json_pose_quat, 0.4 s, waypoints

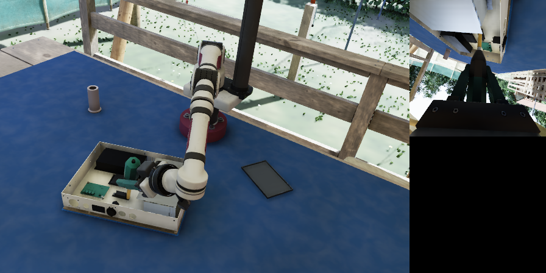R 465 65 135, -14 -84 -52, 97 -2 -24, 34. Camera 969 546 768, -71 -39 -58, -54 84 9
{"arm": {"position": [0.465, 0.065, 0.135], "rotation": [0.259, 0.578, 0.652, -0.417], "gripper": 0.034}}

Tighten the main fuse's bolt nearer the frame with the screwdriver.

{"arm": {"position": [0.465, 0.065, 0.136], "rotation": [0.258, 0.580, 0.654, -0.412], "gripper": 0.000}}
